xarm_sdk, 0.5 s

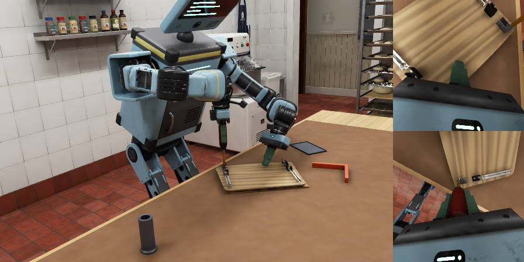R 324 -59 903, 0 1 -100, 69 -72 -1, 30. L 452 44 790, -9 -57 -82, -98 17 -1, 0. Base. Camera 1174 -1157 1352, -64 71 -29, 75 65 -6
right.set_servo_cartesian([323.9, -59.2, 903.4, -179.7, -0.7, 43.9])
right.set_gripper_position(235)
left.set_servo_cartesian([452.3, 44.3, 790.5, -179.4, -35.0, -100.4])
left.set_gripper_position(0)
base.move(0.0, 0.0, 0.0)

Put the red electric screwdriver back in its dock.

right.set_servo_cartesian([324.4, -59.2, 909.2, -179.6, -0.5, 45.8])
right.set_gripper_position(3)
left.set_servo_cartesian([452.2, 44.2, 786.5, -179.6, -34.8, -100.2])
base.move(0.0, 0.1, 0.0)
